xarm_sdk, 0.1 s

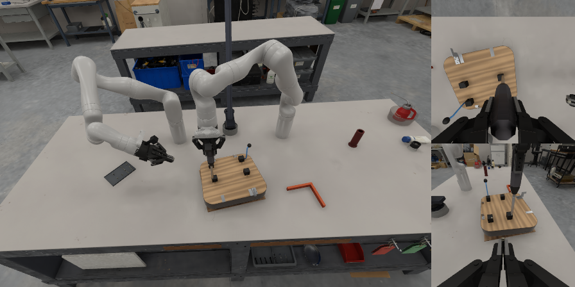R 408 -313 214, 0 83 -56, 100 0 0, 2. L 446 -117 292, 1 0 -100, 0 -100 0, 30. Camera 1043 -77 929, -71 -2 -71, 2 100 -5
right.set_servo_cartesian([407.8, -313.1, 213.8, -179.8, -56.0, 89.7])
right.set_gripper_position(18)
left.set_servo_cartesian([445.7, -117.1, 292.3, 179.8, -0.8, -0.1])
left.set_gripper_position(303)

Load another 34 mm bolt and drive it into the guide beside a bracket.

right.set_gripper_position(1)
left.set_servo_cartesian([444.8, -118.1, 293.3, 179.8, -0.8, -0.1])
left.set_gripper_position(195)
